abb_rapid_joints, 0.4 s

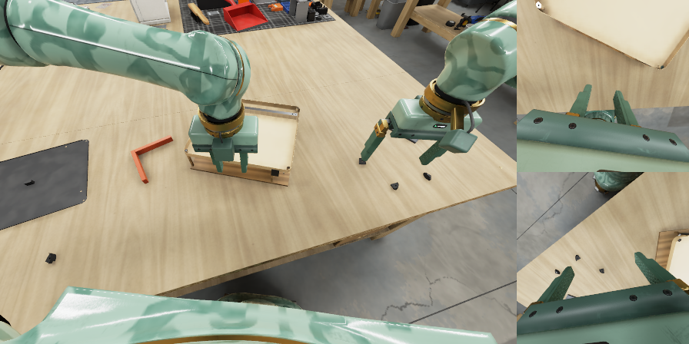R joints 106 57 -92 118 -122 111 -156, 448 -254 952, 0 0 -100, 0 100 0, 110. L joints 115 28 -105 119 124 -92 120, 408 84 930, 0 0 -100, 7 -100 0, 41. Torso joints 258. Base. Camera 170 6 1279, 54 5 -84, 9 -100 0
T_ROB_R: MoveAbsJ [106.5,57.4,-91.8,118.0,-122.3,111.2,-155.5], vmax, fine, tool0;
T_ROB_R: g_MoveTo 110.0;
T_ROB_L: MoveAbsJ [114.9,28.4,-104.5,119.3,124.5,-92.5,120.3], vmax, fine, tool0;
T_ROB_L: g_MoveTo 40.7;
Set_torso [258.1];
Set_base [0.0,0.0,0.0];

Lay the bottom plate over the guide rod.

T_ROB_L: MoveAbsJ [117.1,45.0,-109.8,126.5,121.3,-91.4,126.6], vmax, fine, tool0;
T_ROB_L: g_MoveTo 32.0;
